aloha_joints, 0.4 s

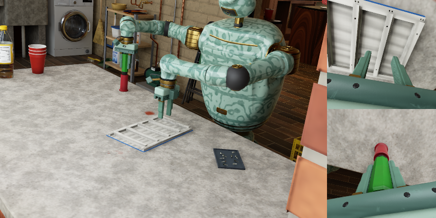R joints 109 115 -89 119 -129 117 120, 291 -546 894, 0 -1 -100, 41 -91 0, 31. L joints 98 2 -92 87 -130 106 -33, 477 -62 823, 1 0 -100, -99 -11 -1, 44. Torso joints 206. Base. Camera 1642 1023 1415, -69 -64 -34, -70 70 9
[1.708, 0.033, -1.600, 1.510, -2.274, 1.849, -0.571, 0.40, 1.907, 2.010, -1.555, 2.080, -2.252, 2.050, 2.098, 0.28, 0.206, 0.000, 0.000, 0.000]

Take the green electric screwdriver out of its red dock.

[1.719, 0.127, -1.599, 1.601, -2.266, 1.851, -0.565, 0.48, 1.865, 1.999, -1.436, 2.071, -2.251, 2.147, 2.048, 0.19, 0.206, 0.000, 0.000, 0.000]
